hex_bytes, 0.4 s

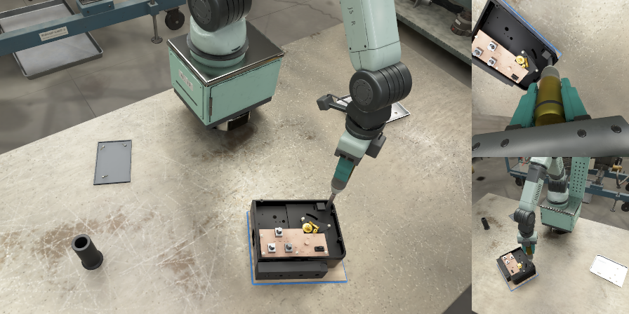R 282 597 435, 7 100 -4, 57 -1 82, 34. Camera 829, 6 80 60, 100 -8 0

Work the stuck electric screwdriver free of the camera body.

7FA7CE80079F80A80DFDE
